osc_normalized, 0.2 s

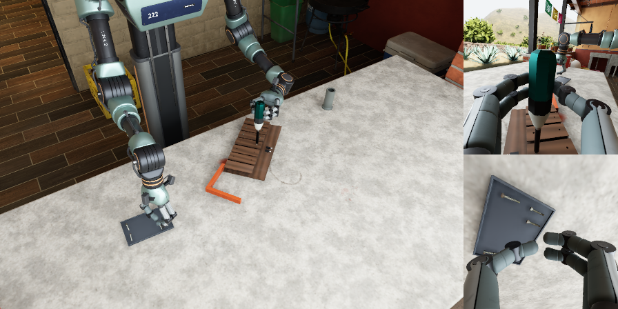R 601 -339 47, 18 -12 -98, 89 44 11, 6, tips 0 -12 129, 12 11 131, -12 11 131. L 461 143 172, 49 -87 7, -87 -49 1, 27, tips 0 23 145, 12 -21 146, -12 -21 146. Base. Camera 1252 -496 964, -59 39 -70, 55 84 0

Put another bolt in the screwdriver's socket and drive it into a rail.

[0.000, 0.000, 0.000, 0.000, 0.000, 0.000, 0.91, 0.000, 0.000, 0.000, 0.000, 0.000, 0.000, 0.000, 0.000, 0.000, -0.004, 0.004, -0.007, 0.000, 0.000, 0.000, 0.81, 0.000, 0.000, 0.000, 0.000, 0.000, 0.000, 0.000, 0.000, 0.000, 0.000, 0.000, 0.000]
